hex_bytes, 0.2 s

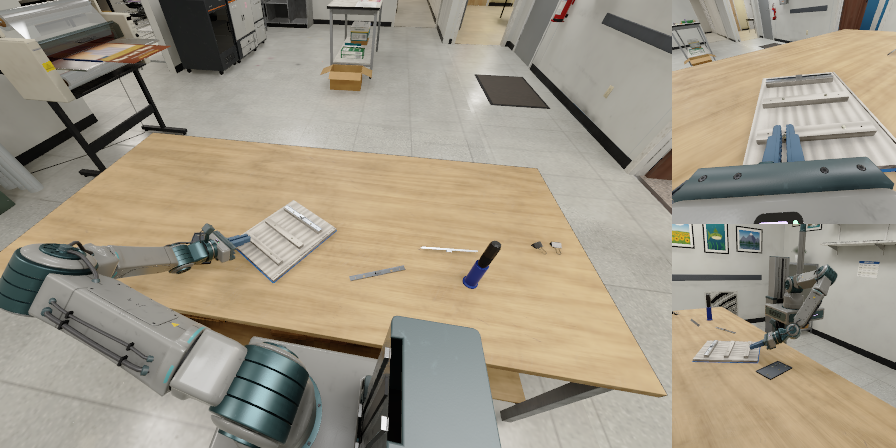R -317 727 613, 61 40 68, 74 0 -67, 6. Base. Head -80 47. Camera 786, 0 73 68, 100 0 0

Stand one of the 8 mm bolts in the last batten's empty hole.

8157F3841800800800FF6800800800800800
